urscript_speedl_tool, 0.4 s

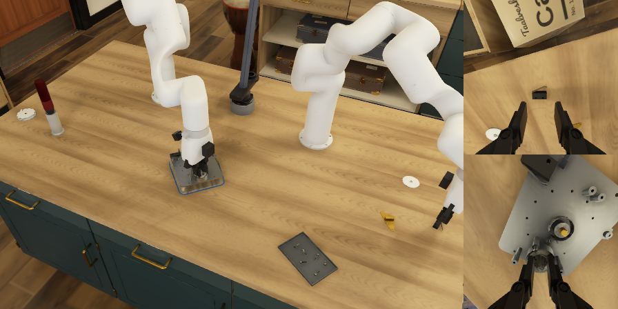R -100 901 921, 1 100 -1, 66 0 75, 20. L 629 903 743, -3 100 2, -66 0 -75, 42. Camera 1739, 0 68 74, 100 0 0

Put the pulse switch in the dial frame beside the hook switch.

speedl(in_tool([-0.001, -0.001, -0.042, 0.00, 0.00, 0.00]), a=5) # right
rq_move(198) # right
speedl(in_tool([0.000, 0.000, 0.000, 0.00, 0.00, 0.00]), a=5) # left
rq_move(136) # left
